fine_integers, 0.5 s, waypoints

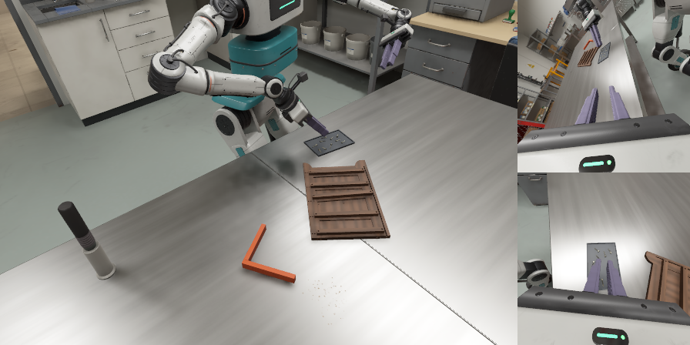R 385 -183 61, 44 50 -75, 74 -67 -1, 15. L 439 282 124, 10 -91 -41, -77 19 -61, 27. Base. Camera 798 -1084 703, -48 61 -64, 82 56 -8
38468,-18321,6084,-24526,-10880,-9283,1476,43883,28175,12381,10764,-20914,14306,2693,0,0,0

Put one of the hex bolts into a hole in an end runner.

37681,-17475,1956,-23805,-11089,-10007,1476,43905,28180,12369,10766,-20923,14294,2693,1,-3,-1
